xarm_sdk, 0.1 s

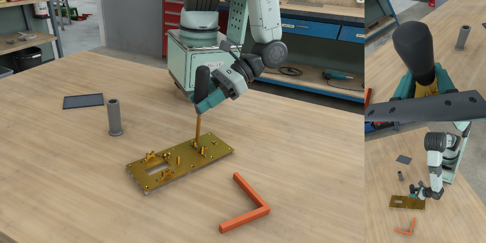R 151 381 174, 85 2 -53, 3 -100 2, 41. Camera 400 960 506, -28 -80 -53, -95 31 4
arm.set_servo_cartesian([151.3, 380.7, 173.6, 178.2, -58.0, 3.6])
arm.set_gripper_position(374)

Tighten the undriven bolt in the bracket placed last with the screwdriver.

arm.set_servo_cartesian([151.2, 380.9, 167.8, 178.2, -58.1, 3.5])
arm.set_gripper_position(12)
